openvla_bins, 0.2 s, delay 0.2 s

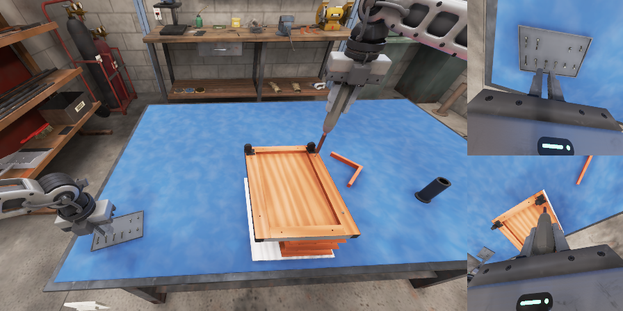R 266 -124 474, 0 70 71, 98 15 -15, 29. L -377 222 545, 0 71 71, 97 -16 16, 12. Base. Head 0 45. Camera 1360, 0 -71 -71

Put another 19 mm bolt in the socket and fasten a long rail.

128 128 128 128 128 128 0 128 128 128 128 128 128 27 128 128 128 128 128
